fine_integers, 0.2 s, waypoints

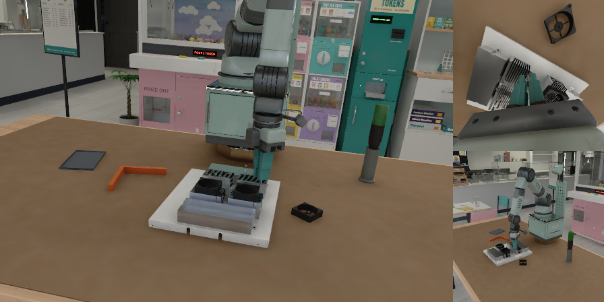R 377 94 87, -1 0 -100, 78 62 0, 11. Camera 1210 152 428, -93 -17 -33, -20 98 7
37686,9393,8690,-13591,-28204,-1,1073

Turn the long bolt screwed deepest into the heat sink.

37667,9376,8685,-19695,-24340,-40,1073
